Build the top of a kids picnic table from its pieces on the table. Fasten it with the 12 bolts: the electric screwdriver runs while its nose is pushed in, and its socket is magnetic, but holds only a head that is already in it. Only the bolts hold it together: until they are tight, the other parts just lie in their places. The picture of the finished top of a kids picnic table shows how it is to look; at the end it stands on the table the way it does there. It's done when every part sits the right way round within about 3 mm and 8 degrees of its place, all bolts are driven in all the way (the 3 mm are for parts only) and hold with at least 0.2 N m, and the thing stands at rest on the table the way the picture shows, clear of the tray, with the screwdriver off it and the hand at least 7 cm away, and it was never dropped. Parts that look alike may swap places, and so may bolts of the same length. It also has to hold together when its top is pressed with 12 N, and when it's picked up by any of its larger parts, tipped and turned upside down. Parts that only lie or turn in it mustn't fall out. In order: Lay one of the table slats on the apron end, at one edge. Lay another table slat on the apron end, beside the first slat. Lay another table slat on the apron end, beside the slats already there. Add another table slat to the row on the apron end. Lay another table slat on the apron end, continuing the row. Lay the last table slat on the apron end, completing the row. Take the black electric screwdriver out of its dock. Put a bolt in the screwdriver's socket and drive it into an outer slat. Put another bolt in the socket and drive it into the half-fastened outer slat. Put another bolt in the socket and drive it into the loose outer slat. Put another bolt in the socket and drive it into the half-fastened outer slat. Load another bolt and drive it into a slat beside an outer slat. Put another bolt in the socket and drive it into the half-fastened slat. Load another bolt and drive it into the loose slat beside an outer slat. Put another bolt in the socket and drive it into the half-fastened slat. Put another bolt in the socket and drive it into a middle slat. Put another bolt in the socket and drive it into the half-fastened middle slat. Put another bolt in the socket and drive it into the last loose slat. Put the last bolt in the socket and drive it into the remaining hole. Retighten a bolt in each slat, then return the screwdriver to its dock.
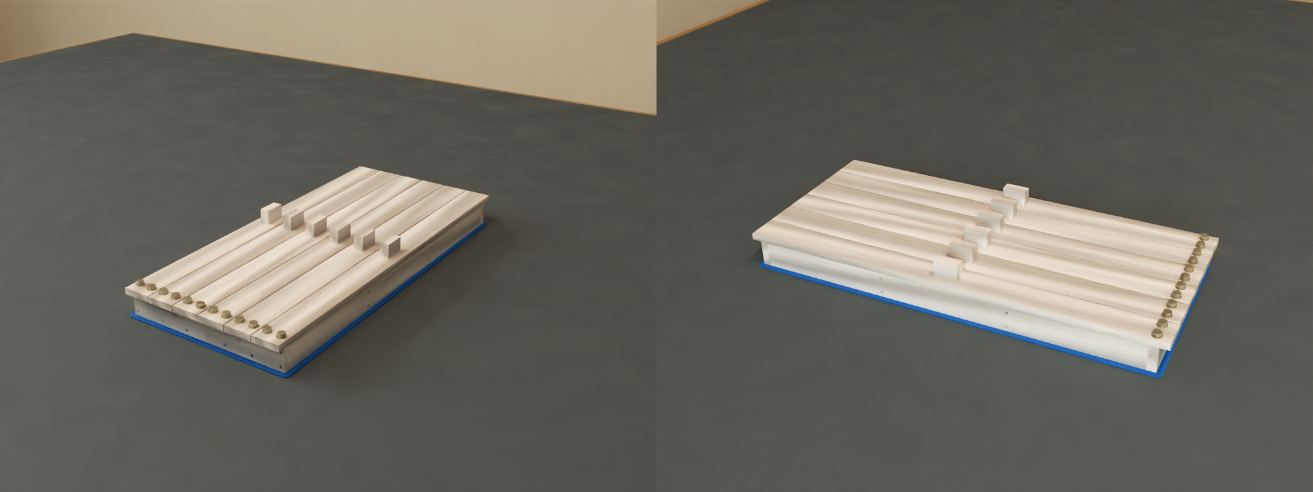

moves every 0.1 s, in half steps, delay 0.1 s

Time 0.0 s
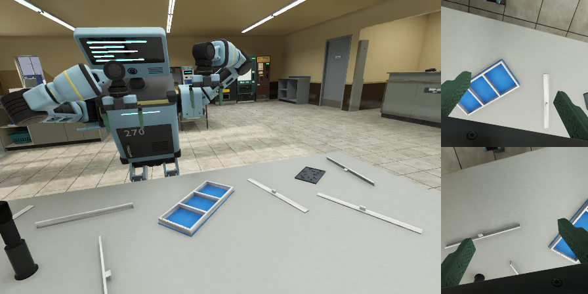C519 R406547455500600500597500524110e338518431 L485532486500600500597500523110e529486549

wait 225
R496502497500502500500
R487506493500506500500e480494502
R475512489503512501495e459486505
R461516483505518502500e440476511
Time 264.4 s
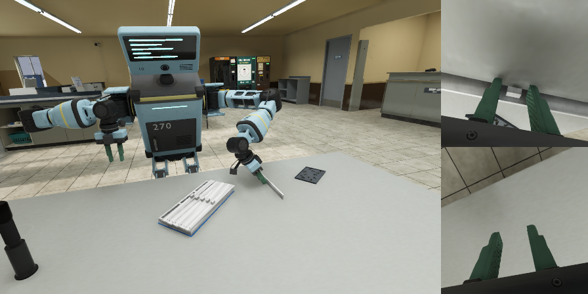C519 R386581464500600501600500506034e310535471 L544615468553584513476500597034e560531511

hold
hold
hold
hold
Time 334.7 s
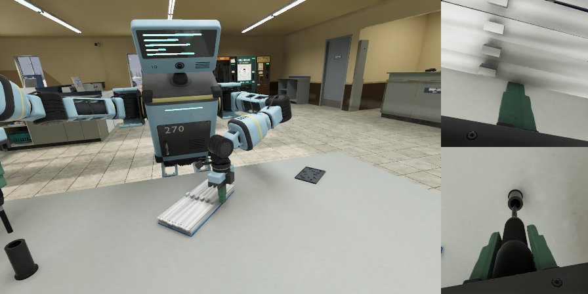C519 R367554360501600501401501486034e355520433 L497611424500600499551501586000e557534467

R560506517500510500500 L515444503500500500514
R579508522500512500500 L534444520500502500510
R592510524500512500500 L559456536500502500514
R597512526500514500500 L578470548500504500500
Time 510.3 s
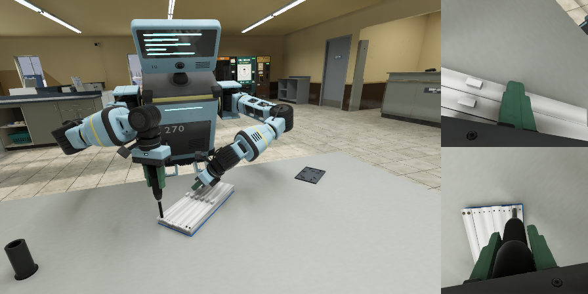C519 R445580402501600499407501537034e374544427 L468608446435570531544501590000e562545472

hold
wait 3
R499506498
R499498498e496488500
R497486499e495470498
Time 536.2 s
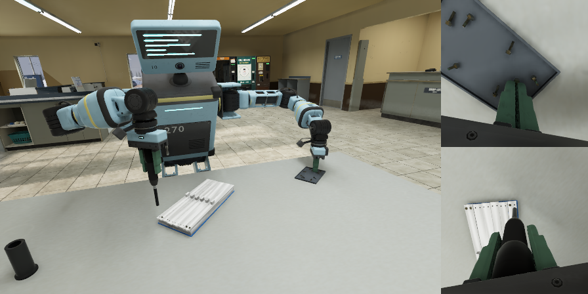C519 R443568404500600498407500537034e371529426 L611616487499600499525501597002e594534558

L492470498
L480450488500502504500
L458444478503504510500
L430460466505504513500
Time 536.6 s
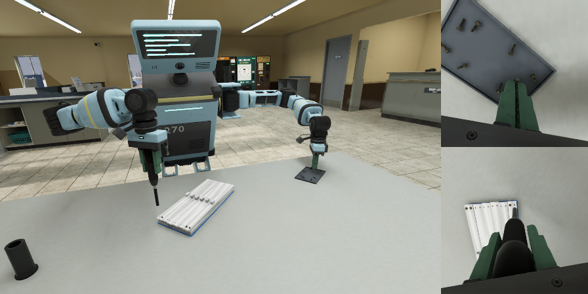C519 R443568404500600498407500537034e371529426 L609609486498600499526502597002e593534559

L411480456505506518500
L404492451507506521500
L403496449507506521500
L403496449507506524500
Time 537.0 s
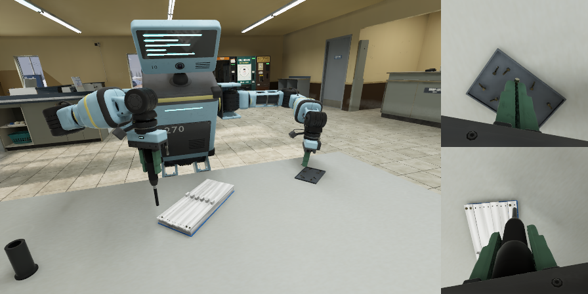C519 R443568404500600498407500537034e371529426 L591603477485599503529501596002e595534550

L404494451508506526500e504494429
L404494451508506526500
L403494449508506526500
L401494450511504528500e492502417
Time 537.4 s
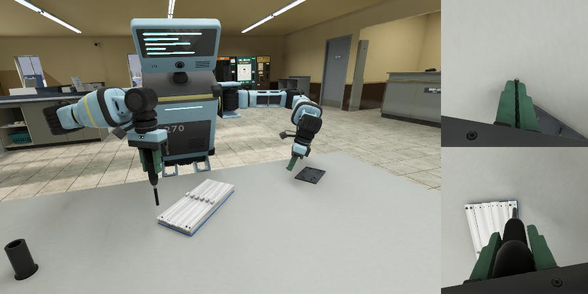C519 R443568404500600498407501537034e371528427 L570602466468594510534501594002e596533535

L403490449511504528500
L403488449509504529500
L399490451511504533500
L399492451514504533500e471518415
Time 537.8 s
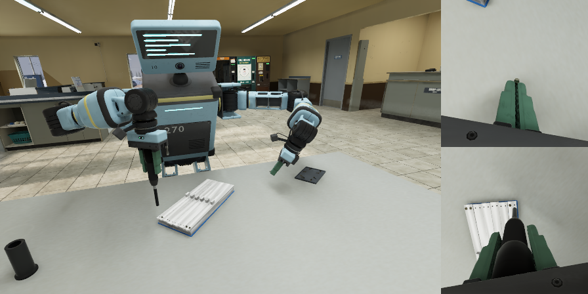C519 R443568404500600498407500537034e371529426 L548600455450584519537501593002e593535517

L401492450514504533500
L405490453513504532500
R504496503 L406490456514504533500
R512492509 L408490455514502533500e452536431
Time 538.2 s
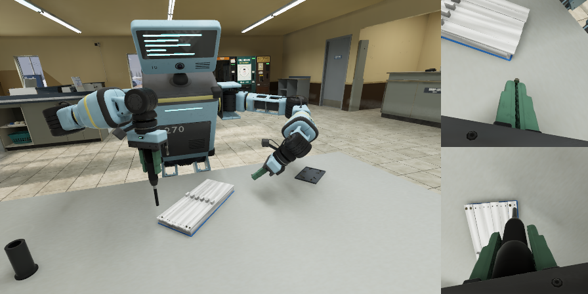C519 R443568404500600498407500537034e371529426 L526598444432567530540500592002e586540499

R524488519 L410490454514502533500
R541480532e532476496 L415488456514502533500
R558472541e545458495 L416488458515502535500
R569466549 L419490458515502535500
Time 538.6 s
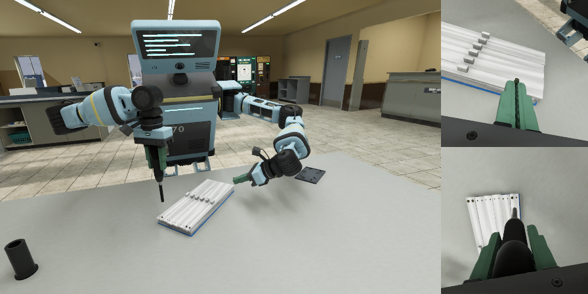C519 R448566408500600498407500537034e375526426 L507596434419544538542500591002e574548484

R574466555 L420494465516502532500e427548452
R577458555 L419486470514500529500
R573466556502500499500e569468505 L420494485513500523500
R567470550e561456511 L427498497509500516500
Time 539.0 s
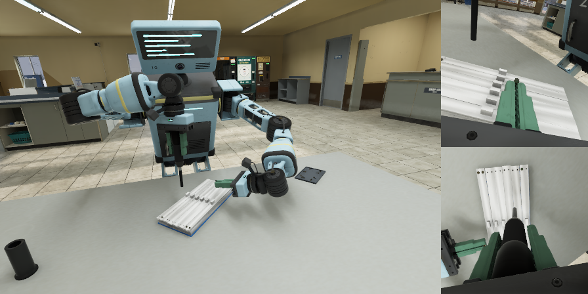C519 R464559419499600498407500537034e389519425 L489593426411518543543500590002e558558473

R556480542 L441498506503500510500e474514494
R533496525 L458500512501500506500
R513508511 L474502510
R504510503 L486506508
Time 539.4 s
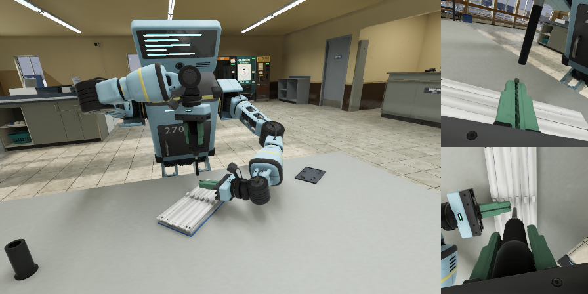C519 R476555428500600498407500537034e400512427 L477593427410509543544501590002e552562471

R503500501
hold
hold
hold
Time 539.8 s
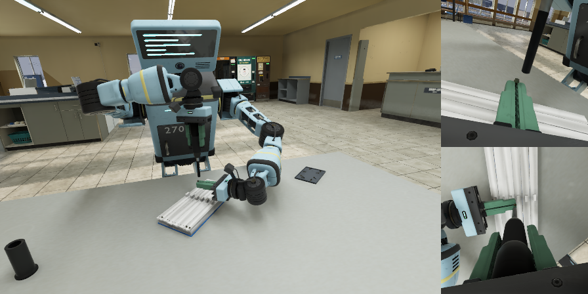C519 R476556429500600499407500537034e400513427 L475593428410508543544500590002e552563471

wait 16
R496502497
R493506495
R493510495
R495510496
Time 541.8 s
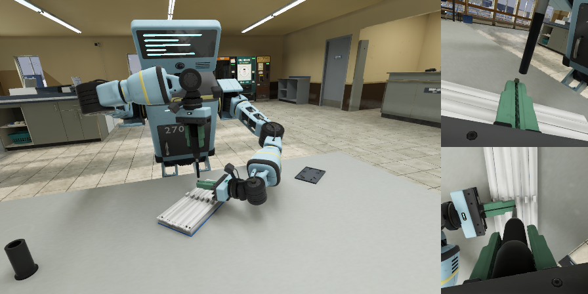C519 R476557428500600499407500537034e399513427 L475593428410508544544500590002e552563471

R498506497
R499504498
R500504500
hold
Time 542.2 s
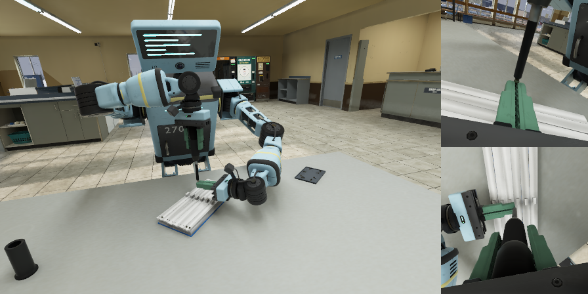C519 R475559427500600499407500537034e399514426 L475593428410508544544500590002e552563471

R500502500
hold
R502500499
R502500499 L500498500
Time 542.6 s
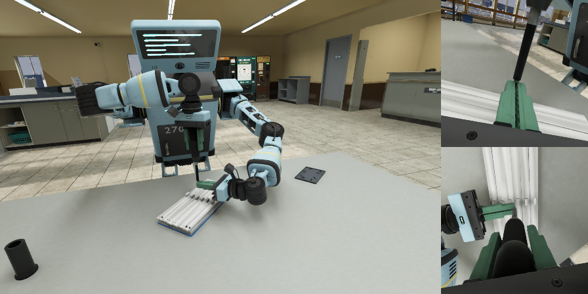C519 R475560427500600499407500537034e399515426 L475594428410509543544500590002e552563471

R503502501
R500502500
R500504500
R500506500
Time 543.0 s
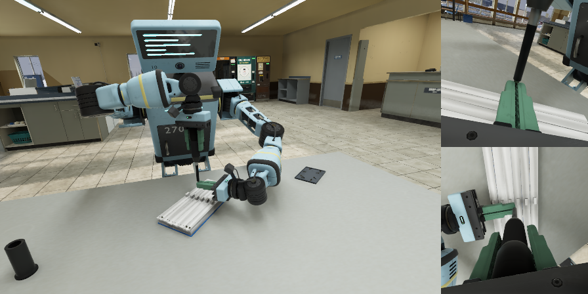C519 R475560427500600499407500537034e399515426 L475594428410509543544500590002e552563471

R500508500
R498508501
R498508501
R498508501
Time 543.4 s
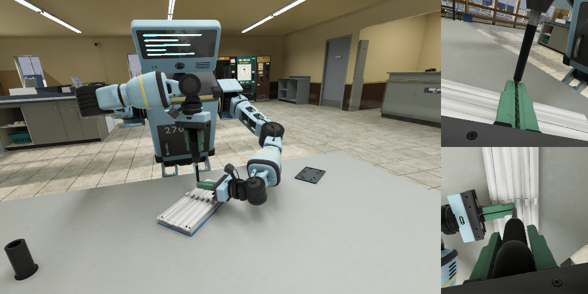C519 R475560427500600499407500537034e399515426 L475594428410509543544500590002e552563471

hold
hold
hold
hold
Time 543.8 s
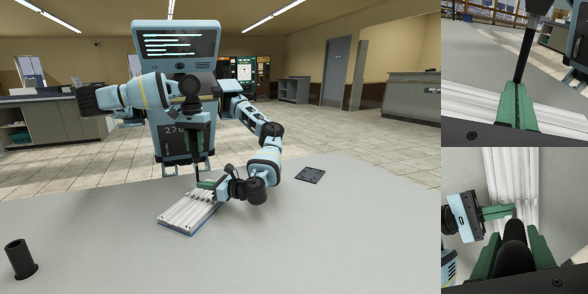C519 R475561427500600499407501537034e399515426 L475594428410509544544500590002e552563471

hold
hold
hold
hold
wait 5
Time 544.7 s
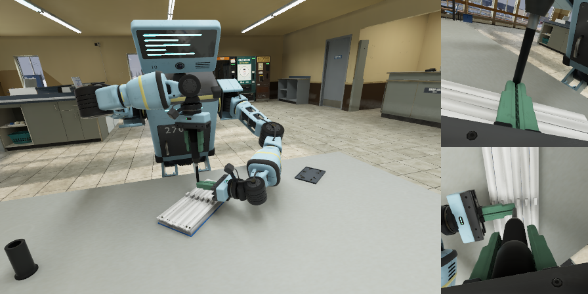C519 R475561427500600499407501537034e399515426 L475594428410509544544500590001e552563471

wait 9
L500498500500500500514
L500498500500500500511
hold
hold
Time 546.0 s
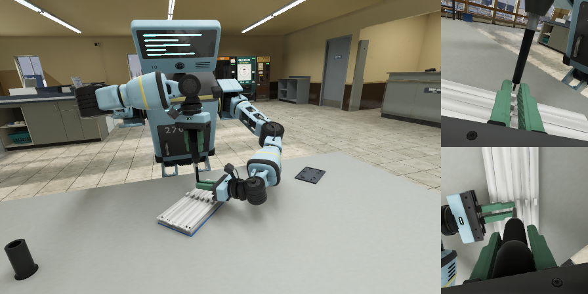C519 R475561427500600499407500537034e399516426 L475593427410509543544500590012e552563471

R499496498 L504504500
R493490495 L512508498499500498500
R480488486 L514512501496500493500
R462494473 L508516509492498482503
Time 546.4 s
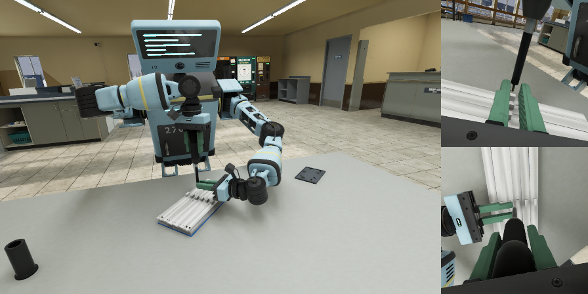C519 R474561427500600499407500537034e398516426 L476594427410509544544501590012e552563471

R446506461501500502500 L497518520488498475496
R434516452 L491516528486500471500
R428522446 L485516534485500469500
R426524445 L483514535485500469500e528454505
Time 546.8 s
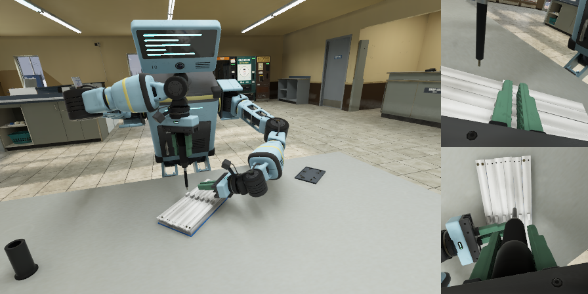C519 R464562419499600499407500537034e388517425 L476597431413527542543500590007e558558473

R430524452 L481514536486500471500
R439524456 L481514536485500469500
R452528467501500502500 L483516535485500469493
R468528476 L484512532486500471500
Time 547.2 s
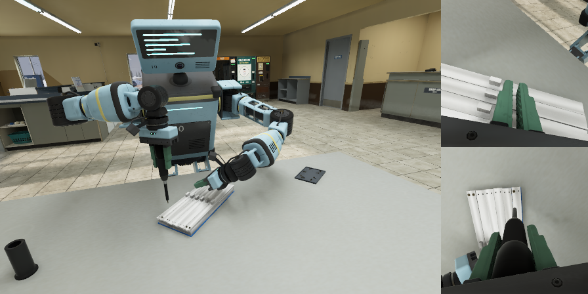C519 R449568408499600499407500537034e375522426 L472601439422551537543500590007e563549473

R482526485 L484514529488500475500
R492520493 L488520523489502481500
R497514499 L493522516493502488500
L497518506496500493500
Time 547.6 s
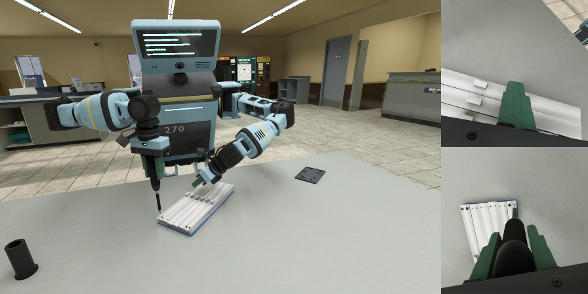C519 R444574404499600500407499537034e371525427 L468604445433568532544501590000e563541472

L499514503
hold
hold
R500498500
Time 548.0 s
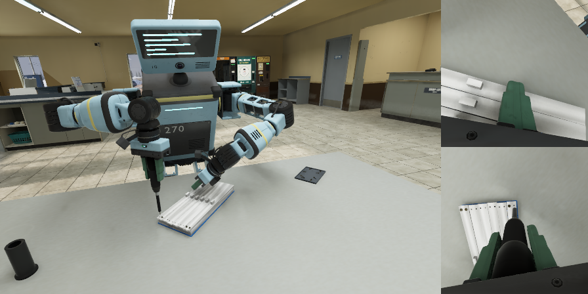C519 R444575405499600500407499537034e371525427 L468607446436570530544501590000e562541471

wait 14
R498500497
R496502493
R496504493
R498504497
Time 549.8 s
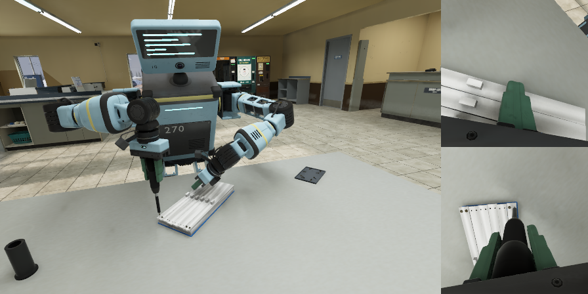C519 R443575404499600500407499537034e371526427 L468607446436570530544501590000e562541471

hold
R500500500
R500502500
hold
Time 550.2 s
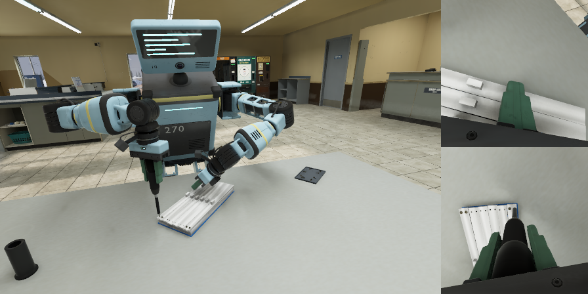C519 R443576403499600500407499537034e371526427 L468607446436570530544501590000e562541471

R500502500
R500502500
R500502500
R500502500
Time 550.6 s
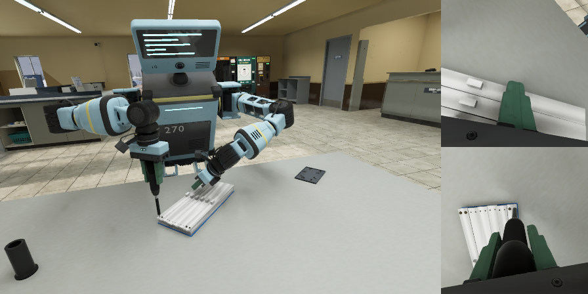C519 R443577403499600500407499537034e371527427 L468607446436570530544501590000e562541471

R500502500
R500502500
R498504501
R498504501
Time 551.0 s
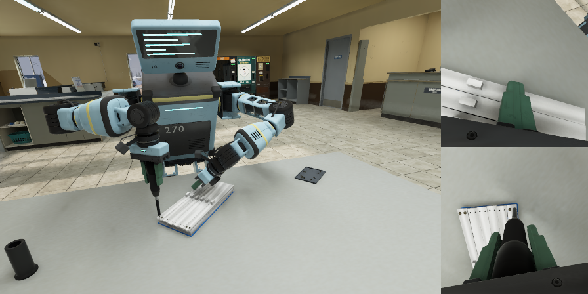C519 R443578403499600500407499537034e371527427 L468607446436570530544501590000e562541471

R500498500
R500498500
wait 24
R500500500 L500502500
L500504500
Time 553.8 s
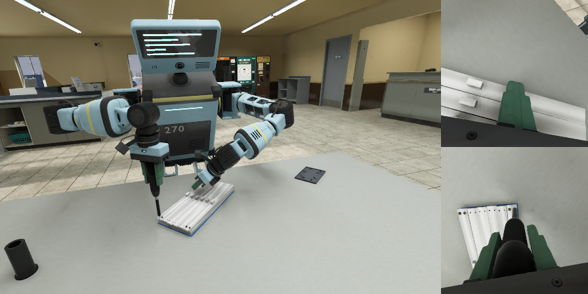C519 R443578403499600500407499537034e371527427 L468607446436570530544501590000e562541471

L500504500
L500504500
L500504500
L500504500
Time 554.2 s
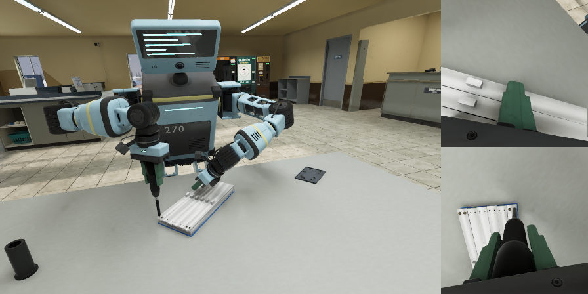C519 R443578403499600500407499537034e371527427 L468608446436570531544501590000e562541471

hold
hold
hold
hold
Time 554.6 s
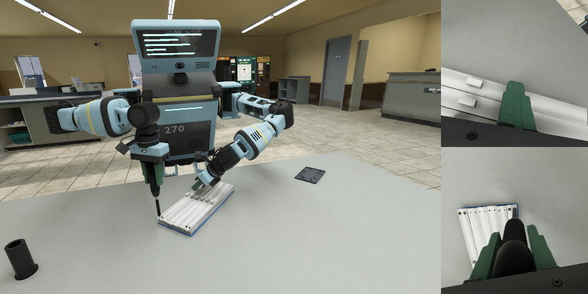C519 R443578403499600500407499537034e371527427 L468608446435570530544501590000e562541471

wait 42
R500504500
R500506500
R500508500
R500510500
hold
R500508500
R500510500
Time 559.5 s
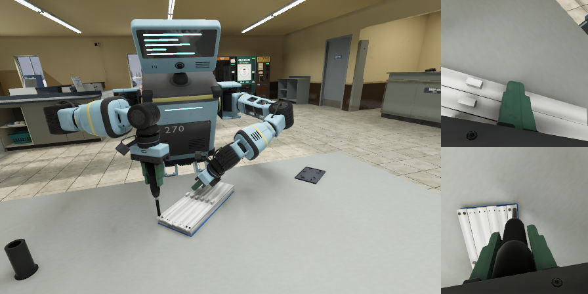C519 R443579403499600500407499537034e371528427 L468608446435570530544501590000e562541471

hold
hold
R498510501
hold
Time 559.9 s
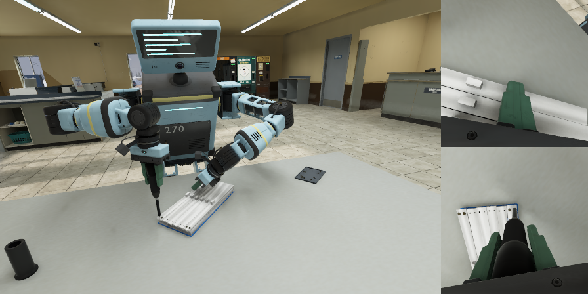C519 R443579403499600500407499537034e371528427 L468608446435570530544501590000e562541471

R500510500
R500510500
R500512500
hold
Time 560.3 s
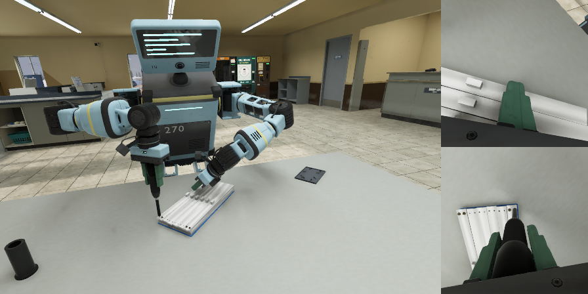C519 R443579403499600499407499537034e371528427 L468608446435570530544501590000e562541471

hold
hold
hold
R500512500
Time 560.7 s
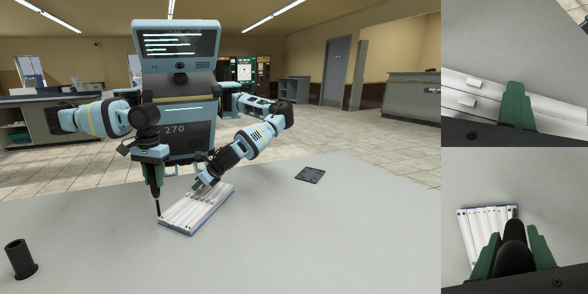C519 R443580403499600499407499537034e371528427 L468608446435570530544501590000e562541471

hold
hold
hold
hold
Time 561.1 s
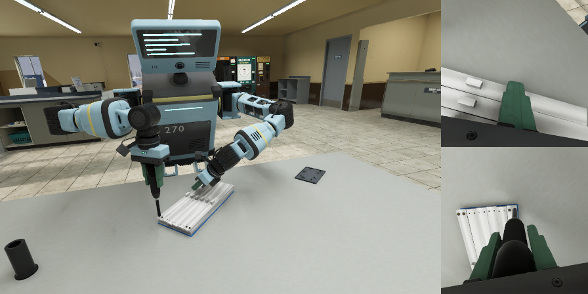C519 R444580403499600500407499537034e371528427 L468608446435570530544501590000e562541471

hold
R500512500
hold
hold
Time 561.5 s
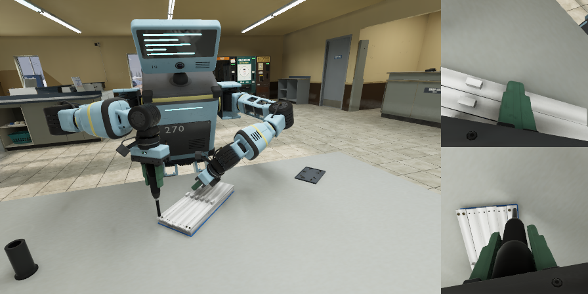C519 R444580403499600500407499537034e371528427 L468608446435570530544501590000e562541471

hold
hold
hold
R500512500
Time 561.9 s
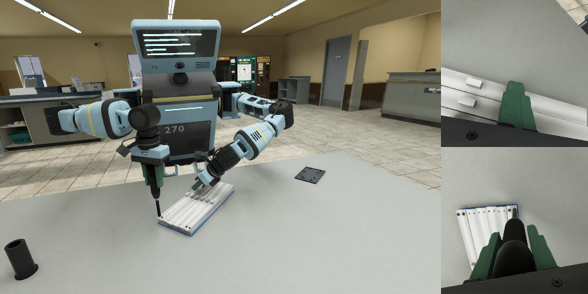C519 R444580403499600500407499537034e371528427 L468608446435570530544501590000e562541471

hold
hold
hold
hold
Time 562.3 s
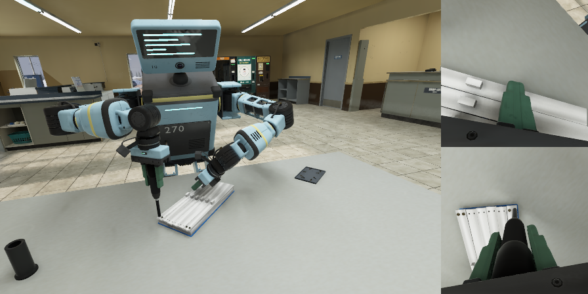C519 R444580403499600500407499537034e371528427 L468608446435570530544501590000e562541471

hold
hold
R500512500
hold
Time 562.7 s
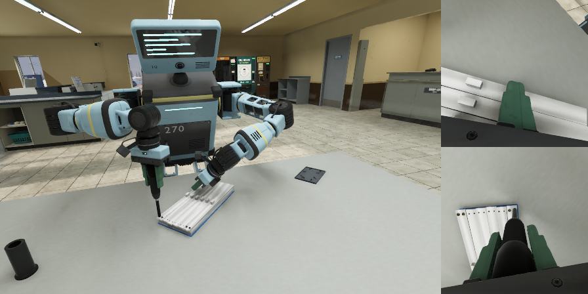C519 R444580403499600500407499537034e371528427 L468608446435570530544501590000e562541471

hold
hold
hold
hold
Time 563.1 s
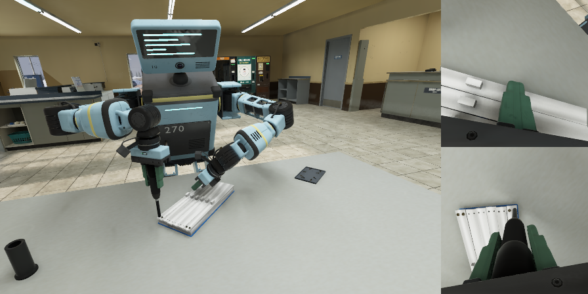C519 R444580404499600500407499537034e371528427 L468608446435570530544501590000e562541471

R499512498
hold
hold
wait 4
Re515620503
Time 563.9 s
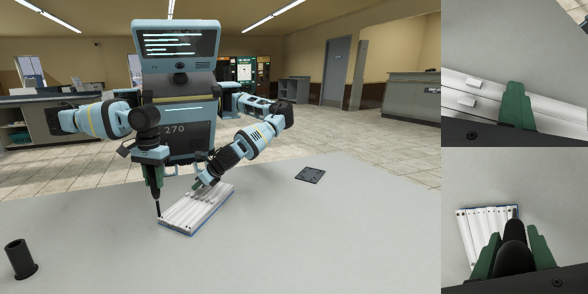C519 R443580403499600500407499537034e371528427 L468608446435570530544501590000e562541471

hold
hold
R497512499
hold
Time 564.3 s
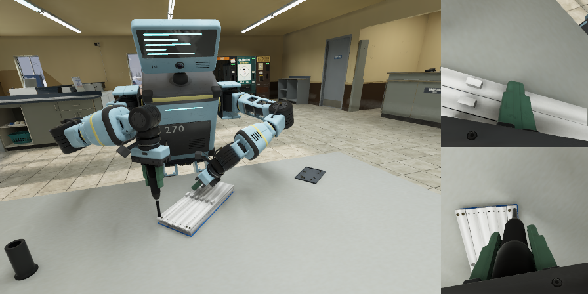C519 R444580403499600500407499537034e373543427 L468608446435570530544501590000e562541471

hold
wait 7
R499508498
R499502498e497492499
R502490499e498478497
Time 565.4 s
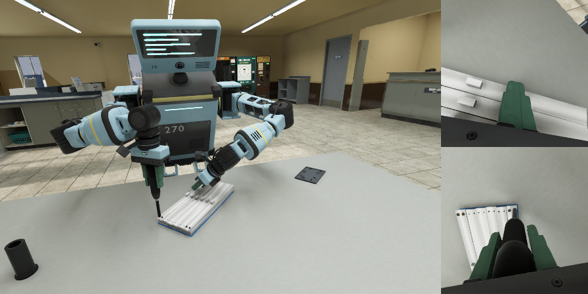C519 R443580403499600500407499537034e373543427 L468608446435570530544501590000e562541471

R503478498e500464496
R510462494e507452496 L500498500
R522444490497500499500 L501486502
R526454492497500499500e522462494 L506470503499494498500
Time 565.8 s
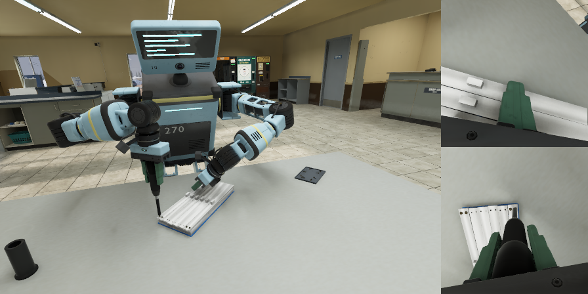C519 R444576403499600500407499537034e373536426 L468608446436570531544501590000e562541471

R519468496 L518454504498486497500
R510480497e507478501 L532452505497478495500e541450532
R504488500499500498500 L544466505497472495500
L552488507499466494500
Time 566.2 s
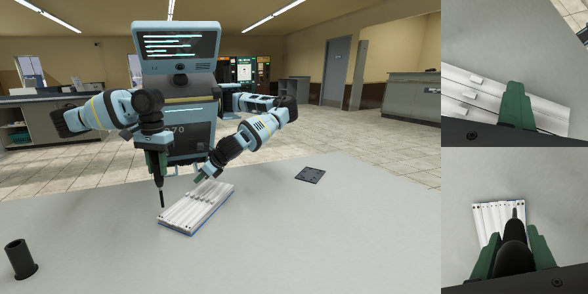C519 R448568401499600499407500537034e377529425 L472599447435572523535501594000e568534475

R500504500 L554502511500464491500
L553502509500464491500
L555504508500464491500e532458544
L556504510500464491500
